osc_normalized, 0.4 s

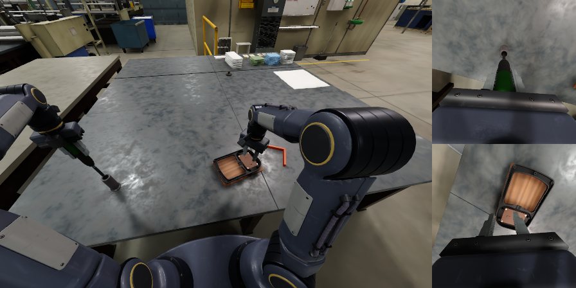R 441 -230 175, 0 0 -100, 77 64 1, 40. L 478 439 270, 0 -1 -100, 24 -97 1, 30. Base. Head -9 46. Camera 52 -12 685, 68 -11 -72, -16 -99 0

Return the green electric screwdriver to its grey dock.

[-0.001, -0.002, 0.000, 0.000, 0.000, 0.000, 0.27, 0.000, -0.001, -0.049, 0.000, 0.000, 0.000, 0.99, 0.000, 0.000, 0.000, 0.000, 0.000]
